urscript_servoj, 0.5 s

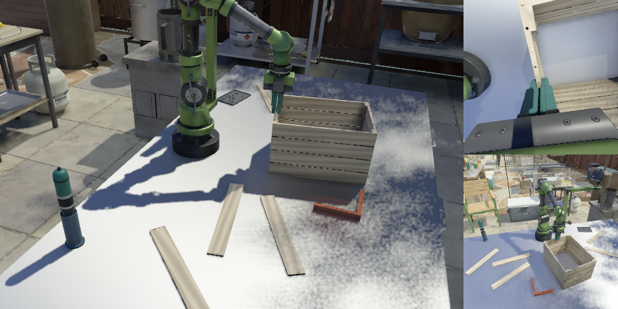R joints -19 -6 -9 126 -20 70 71, 272 46 178, 0 0 -100, 98 18 0, 7. Camera 542 -1176 745, -28 81 -51, 94 34 3
servoj([-0.3338, -0.1129, -0.1576, 2.2067, -0.3553, 1.2284, 1.2322])
rq_move(236)

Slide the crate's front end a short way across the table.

servoj([-0.3289, -0.1944, -0.1520, 2.2854, -0.3694, 1.2320, 1.2383])
rq_move(255)
